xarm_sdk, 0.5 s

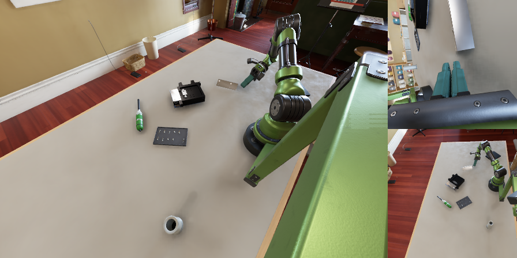R 253 -280 34, 23 84 -50, 17 -54 -83, 7. Camera 28 444 537, 38 -45 -81, -76 -65 0
arm.set_servo_cartesian([253.2, -280.0, 33.6, -121.1, -15.3, -6.4])
arm.set_gripper_position(62)

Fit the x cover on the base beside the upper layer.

arm.set_servo_cartesian([254.6, -280.1, 28.6, -121.1, -15.2, -6.5])
arm.set_gripper_position(76)
